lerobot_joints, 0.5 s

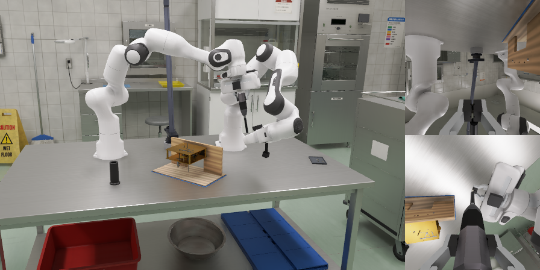R joints 39 27 31 83 -25 63 -60, 408 277 368, 23 12 -97, 68 69 24, 33. L joints -52 39 50 114 6 97 36, 462 308 176, -79 -46 -40, 50 -86 0, 2. Camera 2079 -365 663, -93 25 -26, 25 97 2
{"right_j1.pos": 39.2, "right_j2.pos": 27.3, "right_j3.pos": 30.7, "right_j4.pos": 82.6, "right_j5.pos": -25.0, "right_j6.pos": 63.5, "right_j7.pos": -59.6, "right_grip.pos": 41, "left_j1.pos": -51.7, "left_j2.pos": 39.2, "left_j3.pos": 50.3, "left_j4.pos": 114.5, "left_j5.pos": 5.7, "left_j6.pos": 96.8, "left_j7.pos": 35.7, "left_grip.pos": 3}

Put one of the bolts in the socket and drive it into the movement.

{"right_j1.pos": 39.4, "right_j2.pos": 27.8, "right_j3.pos": 30.6, "right_j4.pos": 82.8, "right_j5.pos": -25.4, "right_j6.pos": 62.8, "right_j7.pos": -59.3, "right_grip.pos": 0, "left_j1.pos": -51.7, "left_j2.pos": 39.2, "left_j3.pos": 50.3, "left_j4.pos": 114.5, "left_j5.pos": 5.7, "left_j6.pos": 96.8, "left_j7.pos": 35.7, "left_grip.pos": 5}
